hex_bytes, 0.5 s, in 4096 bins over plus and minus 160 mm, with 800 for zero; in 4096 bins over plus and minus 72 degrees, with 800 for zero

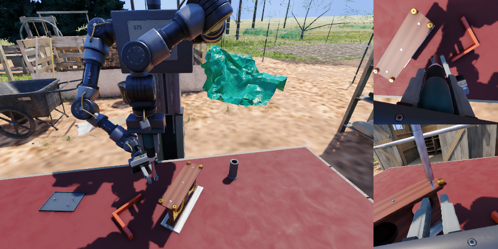R -142 518 518, 52 15 -84, -85 0 -53, 16. L -129 361 495, 0 100 0, -100 0 3, 34. Base. Camera 665, -1 48 88, 100 2 0

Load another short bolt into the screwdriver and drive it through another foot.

734A505A37DE70297DD9F91F77774C800800800C6A800800800
